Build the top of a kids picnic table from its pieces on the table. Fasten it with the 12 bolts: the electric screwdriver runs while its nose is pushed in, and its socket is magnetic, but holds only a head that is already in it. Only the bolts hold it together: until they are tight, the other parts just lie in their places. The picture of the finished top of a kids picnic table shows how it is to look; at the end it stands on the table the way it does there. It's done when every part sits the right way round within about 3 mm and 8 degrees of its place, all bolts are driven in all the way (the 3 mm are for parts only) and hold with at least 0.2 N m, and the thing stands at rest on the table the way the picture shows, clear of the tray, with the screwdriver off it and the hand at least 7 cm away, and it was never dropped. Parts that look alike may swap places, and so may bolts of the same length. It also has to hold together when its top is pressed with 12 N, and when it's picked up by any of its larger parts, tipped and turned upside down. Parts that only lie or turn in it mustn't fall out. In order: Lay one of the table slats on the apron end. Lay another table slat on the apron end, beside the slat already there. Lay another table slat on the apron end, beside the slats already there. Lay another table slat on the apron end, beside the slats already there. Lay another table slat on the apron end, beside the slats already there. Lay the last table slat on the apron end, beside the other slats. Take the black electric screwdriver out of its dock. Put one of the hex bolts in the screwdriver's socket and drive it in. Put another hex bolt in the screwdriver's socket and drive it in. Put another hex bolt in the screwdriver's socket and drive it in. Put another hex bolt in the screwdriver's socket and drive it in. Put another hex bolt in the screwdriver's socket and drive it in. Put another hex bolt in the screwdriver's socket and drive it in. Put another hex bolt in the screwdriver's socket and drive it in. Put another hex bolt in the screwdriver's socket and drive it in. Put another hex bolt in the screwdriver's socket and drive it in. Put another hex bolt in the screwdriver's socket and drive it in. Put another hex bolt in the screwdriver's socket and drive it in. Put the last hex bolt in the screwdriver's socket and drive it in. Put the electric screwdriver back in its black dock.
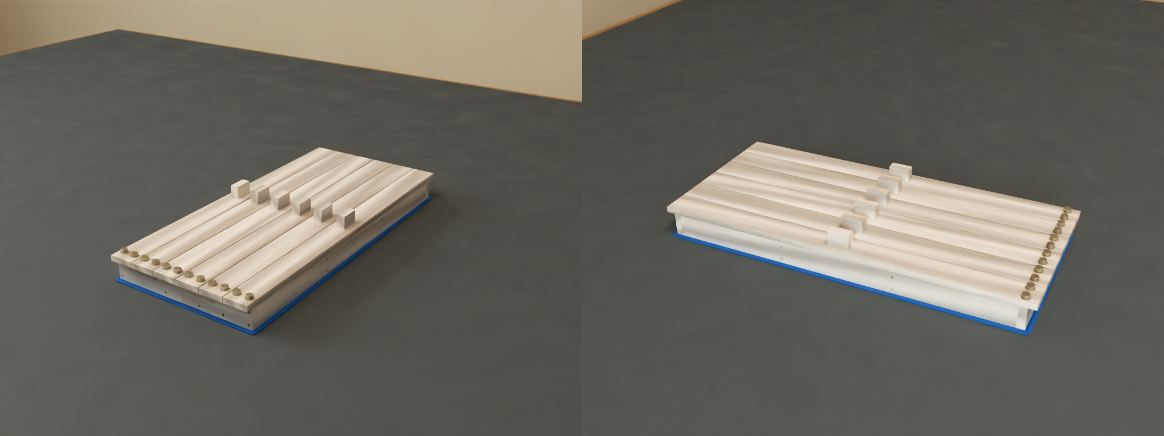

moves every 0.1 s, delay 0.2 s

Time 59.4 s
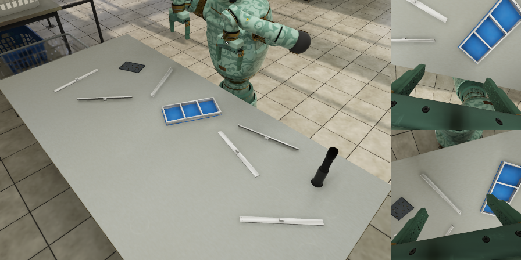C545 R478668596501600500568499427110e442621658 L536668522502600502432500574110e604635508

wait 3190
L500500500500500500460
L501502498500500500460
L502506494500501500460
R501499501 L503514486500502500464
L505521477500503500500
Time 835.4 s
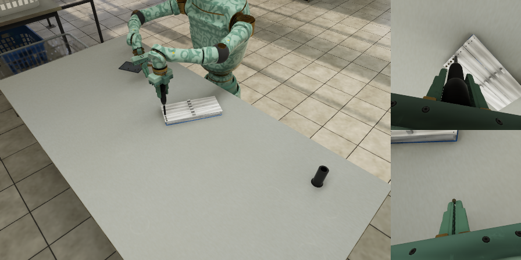C545 R431726585536579450418501443002e409680684 L459706517502600497571501571034e527663538

R510496483492488493500 L500504501
R506498490495492495500
hold
L500504500
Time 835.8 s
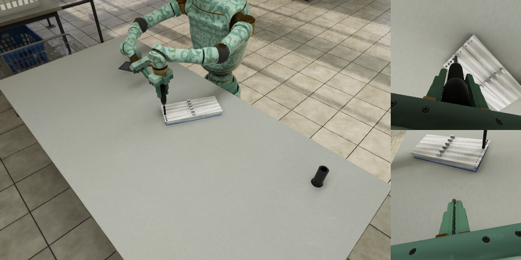C545 R438724573561562450438499422002e414686671 L459707517502600497571501571034e527663538

R500500500
hold
hold
hold
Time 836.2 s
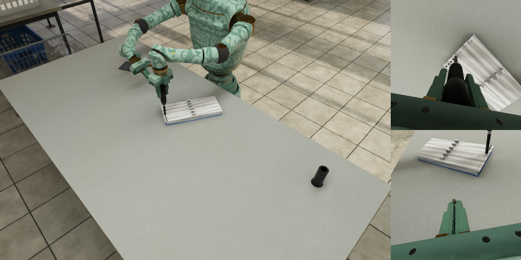C545 R438724572563560451439499421002e414686671 L459707517502600497571501571034e527663538

hold
hold
hold
hold
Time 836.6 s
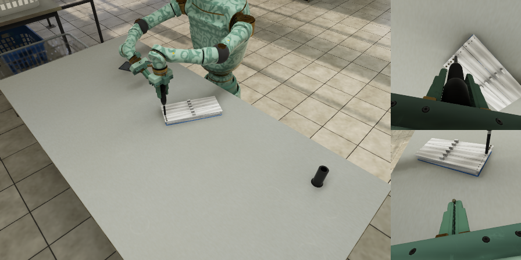C545 R438724572563561451439499421002e414686670 L459707517502600497571501571034e527663538

hold
hold
hold
hold
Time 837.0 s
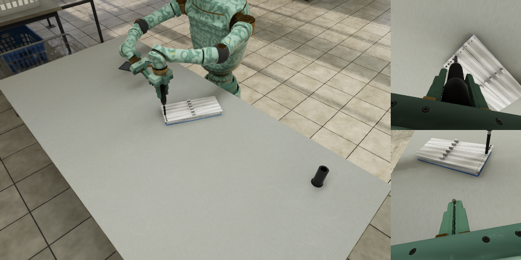C545 R438724572563561451439499421002e414686670 L459707517502600497571501571034e527663538

hold
L501503500
hold
hold
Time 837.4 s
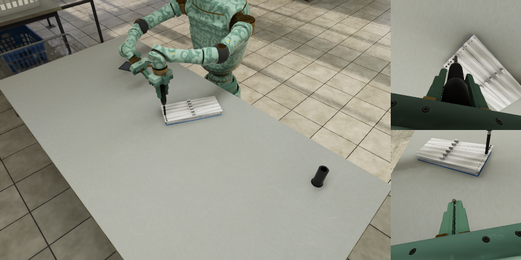C545 R438724572563561451439499421002e414686671 L459707517502600497571501571034e527663538

hold
hold
hold
hold
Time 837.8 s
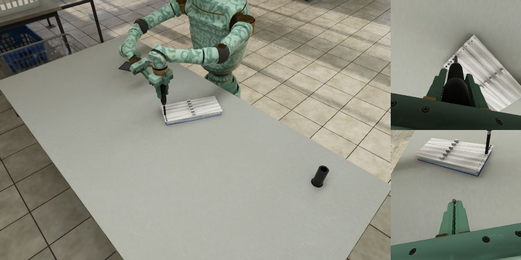C545 R438724572563561451439499421002e414686671 L459707517502600497571501571034e527663538

hold
hold
hold
L500502500
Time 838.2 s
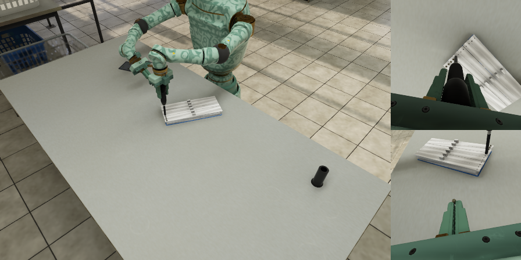C545 R438724572563561451439499421002e414686671 L459707517502600497571501571034e527663538

L500500500500498500500
L500498500500497500500
L501497500500496500500
L501497500500497500500
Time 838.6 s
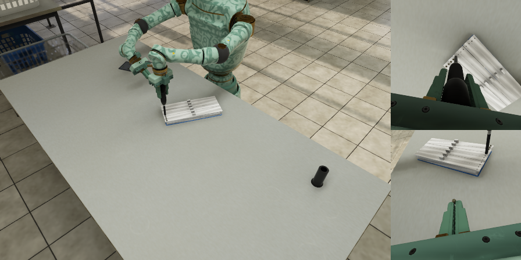C545 R438724572563561451439499421002e414686671 L459707517502600497570501572034e527663538

L500495500
L500493501
L500491501
L500491501
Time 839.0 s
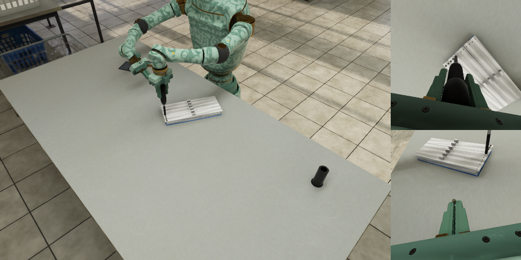C545 R438724572563561451439499421002e414686671 L459706517502600498567500574034e527662538

L500490500
L501487500
L501484501
L501485501
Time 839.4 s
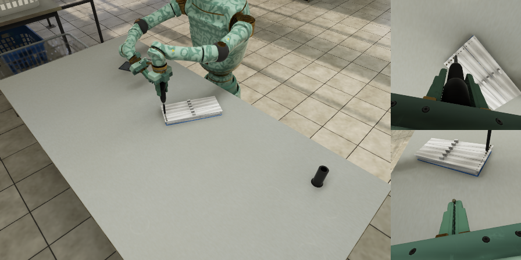C545 R438724572563561451439499421002e414686671 L459703517502600497567500574034e526660538

L501492502
L501497501
hold
hold
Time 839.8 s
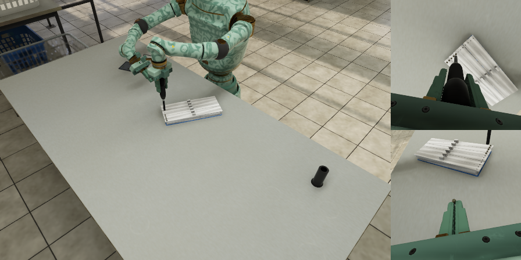C545 R438724572563561451439499421002e414686671 L459698517502600497567500574034e526657538

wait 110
L500496502
L499494504500499500500
L496491511500497500500
L493488521500496500500
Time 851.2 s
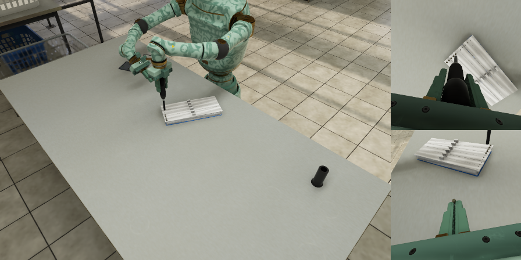C545 R438724572563561451439499421002e414686670 L459697517502600497567500574034e526657539

L489485530500495500500
L487484536500493500500
L486483543500491500500
L485482547500491500500
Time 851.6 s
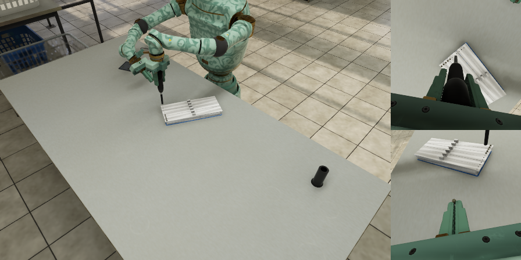C545 R438724572563561451439499421002e414686670 L454692529502600497561501580034e524653540

L484484547501491500500
L484486546501491500500
L483486546500491500500
L482486547500491500500
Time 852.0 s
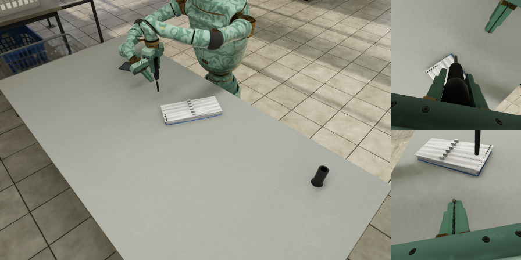C545 R438724572563561451439499421002e414686670 L447686548503600498549500587034e518647546

L484488545500491500500
L487491540500492500500
L491495529500495501500
L494499520500497501500
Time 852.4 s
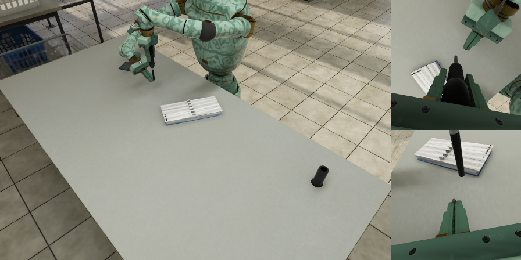C545 R438724572563561451439499421002e414686670 L441682565503600498539501592034e512642552

L496501511500498500500
L498502505500499500500
L500501501
hold
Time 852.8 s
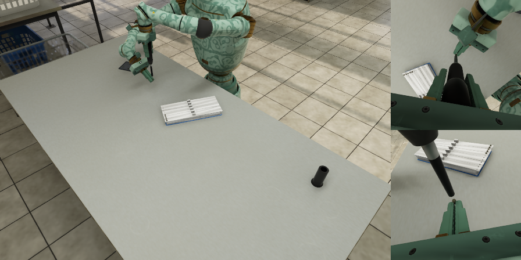C545 R438724572563561451439499421002e414686670 L438682573503600498534501594034e508640557

hold
hold
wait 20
L501500500
L501503501
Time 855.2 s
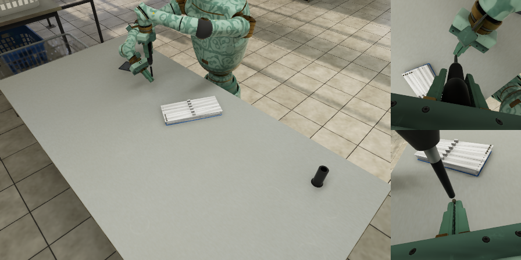C545 R438724572563561451439499421002e414686670 L438683573503600498534501594034e508641557

L501506501
L501506501
L501504501
L501502501
